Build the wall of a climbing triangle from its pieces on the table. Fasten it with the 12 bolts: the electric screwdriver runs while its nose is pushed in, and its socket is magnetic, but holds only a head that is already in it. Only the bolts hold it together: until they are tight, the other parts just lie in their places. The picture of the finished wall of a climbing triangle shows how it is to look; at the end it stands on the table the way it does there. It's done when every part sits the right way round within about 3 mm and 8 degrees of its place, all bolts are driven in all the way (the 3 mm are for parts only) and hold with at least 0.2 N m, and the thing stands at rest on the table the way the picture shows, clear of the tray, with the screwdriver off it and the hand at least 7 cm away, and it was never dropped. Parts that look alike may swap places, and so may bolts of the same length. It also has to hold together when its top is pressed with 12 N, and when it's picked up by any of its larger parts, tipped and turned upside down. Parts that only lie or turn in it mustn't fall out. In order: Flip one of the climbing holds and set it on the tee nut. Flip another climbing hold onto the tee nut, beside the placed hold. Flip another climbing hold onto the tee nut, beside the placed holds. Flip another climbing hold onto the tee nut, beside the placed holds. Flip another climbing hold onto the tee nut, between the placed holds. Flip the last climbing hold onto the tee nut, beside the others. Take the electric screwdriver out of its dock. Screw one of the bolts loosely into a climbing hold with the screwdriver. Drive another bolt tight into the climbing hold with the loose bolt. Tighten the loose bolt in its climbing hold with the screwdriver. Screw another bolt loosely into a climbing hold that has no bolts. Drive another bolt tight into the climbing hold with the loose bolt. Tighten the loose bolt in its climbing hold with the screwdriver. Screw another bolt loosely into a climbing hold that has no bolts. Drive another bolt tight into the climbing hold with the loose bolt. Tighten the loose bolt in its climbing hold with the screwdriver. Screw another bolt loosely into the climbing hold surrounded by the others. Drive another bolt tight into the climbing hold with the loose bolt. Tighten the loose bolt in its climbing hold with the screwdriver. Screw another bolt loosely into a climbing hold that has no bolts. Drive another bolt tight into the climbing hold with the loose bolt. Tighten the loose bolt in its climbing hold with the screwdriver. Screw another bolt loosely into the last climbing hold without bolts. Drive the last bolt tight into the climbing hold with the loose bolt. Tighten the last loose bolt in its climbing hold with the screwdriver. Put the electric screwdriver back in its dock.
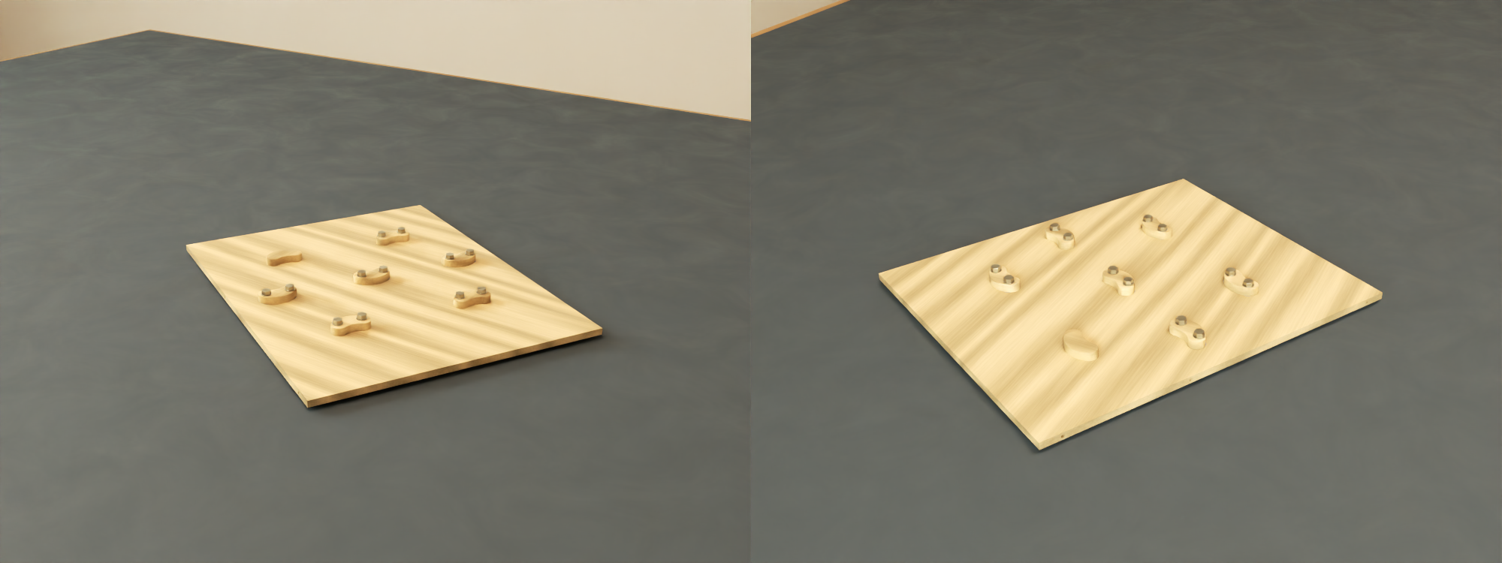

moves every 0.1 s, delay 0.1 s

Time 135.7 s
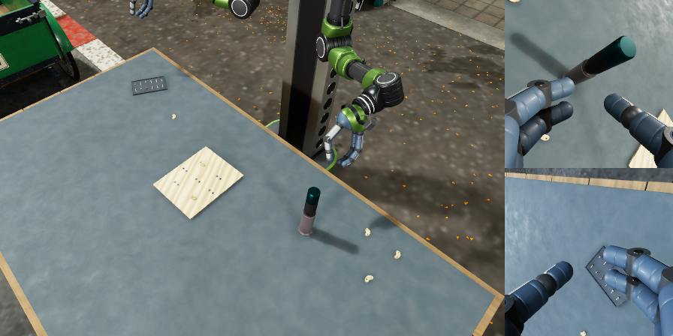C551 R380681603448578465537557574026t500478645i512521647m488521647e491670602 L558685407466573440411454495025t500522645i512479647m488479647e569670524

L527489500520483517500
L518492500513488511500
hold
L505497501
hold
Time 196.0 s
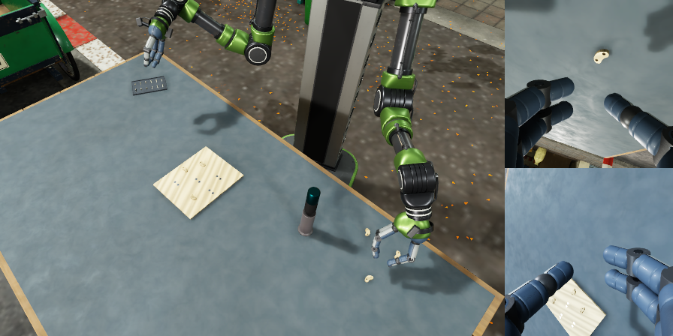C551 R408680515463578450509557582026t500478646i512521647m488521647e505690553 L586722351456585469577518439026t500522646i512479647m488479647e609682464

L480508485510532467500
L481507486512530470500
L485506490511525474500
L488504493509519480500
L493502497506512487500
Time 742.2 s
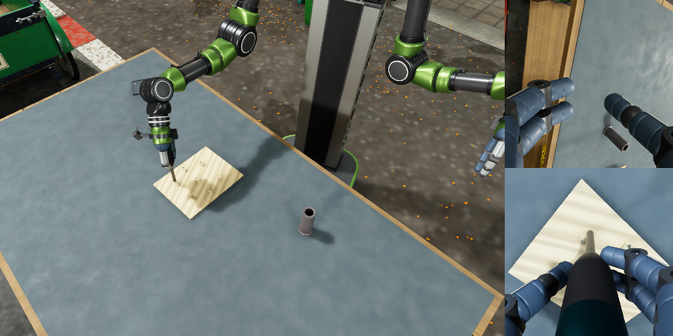C551 R431714431499600500493500600022t500480645i512518646m488519646e486657515 L652682394468584455449445434026t500522646i512479647m488479647e623668493

R500507502
hold
hold
hold
Rt500523490
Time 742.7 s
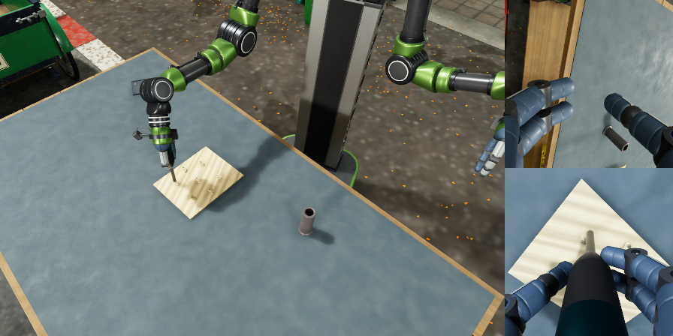C551 R431714431499600500493500600022t500480645i512518646m488519646e486657515 L652682394468584455449445434026t500522646i512479647m488479647e623668493

hold
hold
hold
hold
Ri500483493
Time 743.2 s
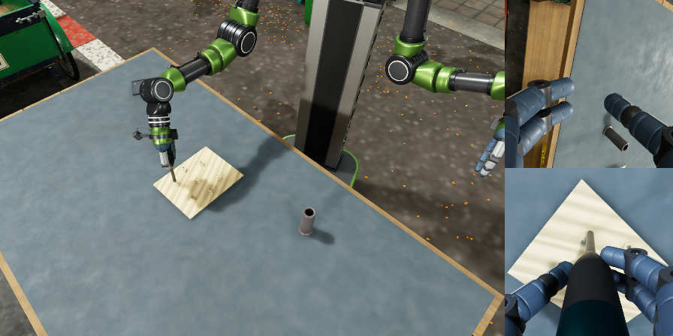C551 R431714431499600500493500600022t500480645i512518646m488519646e486657515 L652682394468584455449445434026t500522646i512479647m488479647e623668493

hold
hold
hold
hold
hold
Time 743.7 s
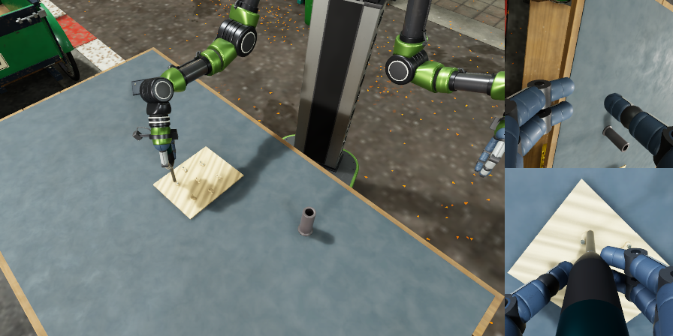C551 R431714431499600500493500600022t500480645i512518646m488519646e486657515 L652682394468584455449445434026t500522646i512479647m488479647e623668493

hold
hold
hold
hold
hold
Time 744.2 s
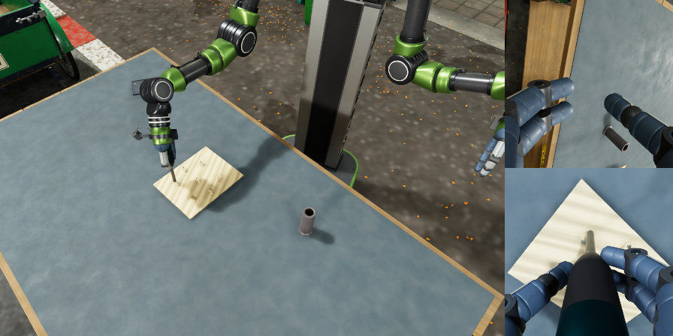C551 R431714431499600500493500600022t500480645i512518646m488519646e486657515 L652682394468584455449445434026t500522646i512479647m488479647e623668493

hold
hold
hold
hold
hold
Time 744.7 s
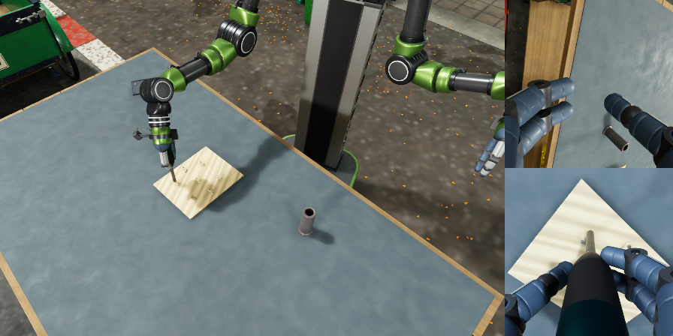C551 R431714431499600500493500600022t500480645i512518646m488519646e486657515 L652682394468584455449445434026t500522646i512479647m488479647e623668493

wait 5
Rm500481493
hold
hold
hold
R500504502
R501502502500500501500
R507501503499500507500
R516500505497500515500
R526502508494500524500
R533505510492500530500
R534506511492500531500
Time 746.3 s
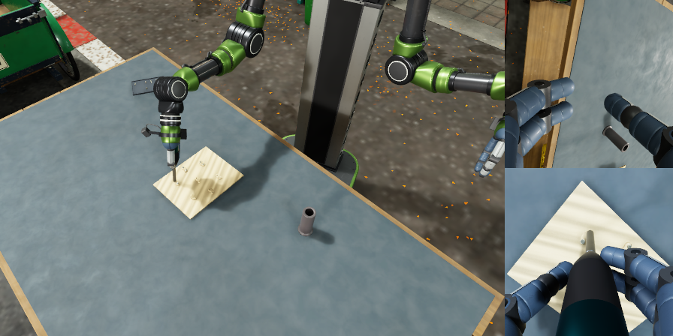C551 R436714432484599497493502600022t500480645i512518646m488519647e492661520 L651682394468584455449445434026t500522646i512479647m488479647e623668493

R530504510492500528500
R522499508494500521500
R513492505
R501486501500500501500
R491485496503500489500
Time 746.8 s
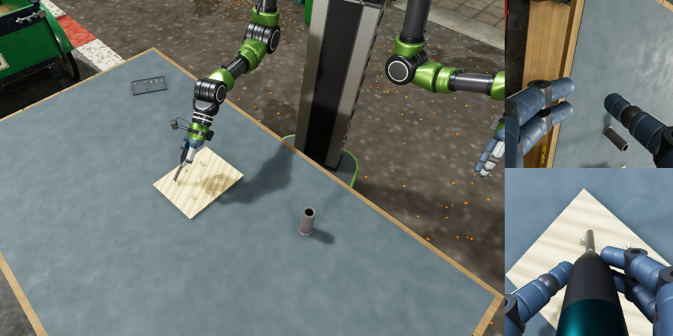C551 R444714434455589490492508599022t500480645i512518646m488519647e508667535 L651682394468584455449445433026t500522646i512479647m488479647e623668493

R481486490506500477500
R474488485508500468500
R472490484508500467500
R476493487507500471500
R483497492505500480500
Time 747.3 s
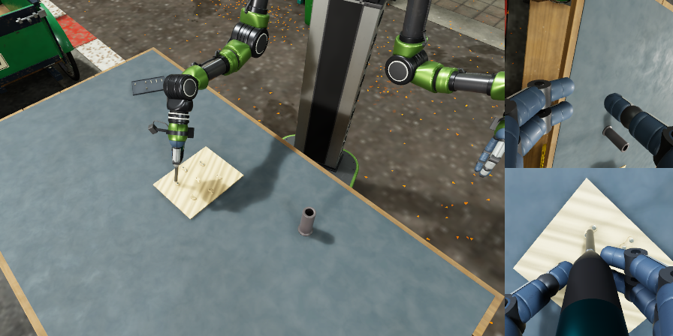C551 R437711430485599497494502600022t500480645i512518646m488519647e496662522 L651682394468584455449445434026t500522646i512479647m488479647e623668493

R491500497502500488500
R496502499
R499504500500500498500i500482493
R500505500
R500506500
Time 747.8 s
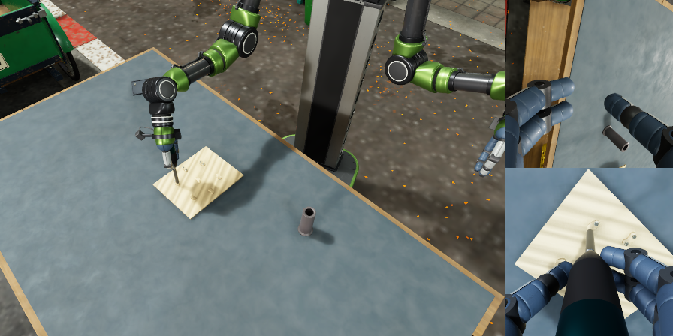C551 R434712428499600500494500600022t500480645i512518646m488519647e487657514 L651681394468584455449445434026t500522646i512479647m488479647e623668493

R500507501t500522491
R500508501
R500507501
R499507501
hold
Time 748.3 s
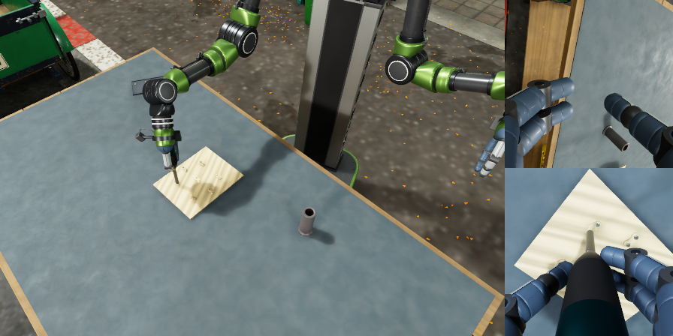C551 R434713428499600500494500600022t500480645i512518646m488519647e487657514 L652682394468584455449445434026t500522646i512479647m488479647e623668493

hold
R500505502m500481492
hold
hold
hold
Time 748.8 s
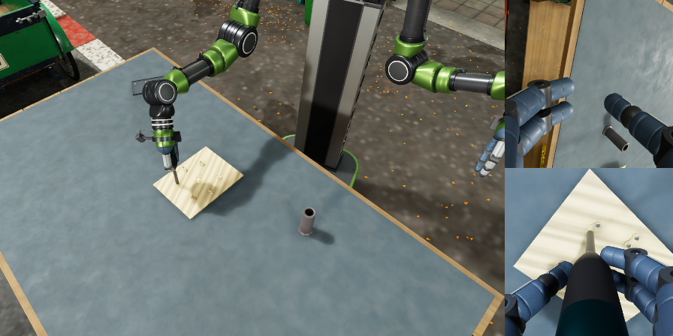C551 R434713428500600500494500600022t500480645i512518646m488519647e487656514 L652682394468584455449445434026t500522646i512479647m488479647e623668493

R500505502
hold
R500505502
R500505502
hold
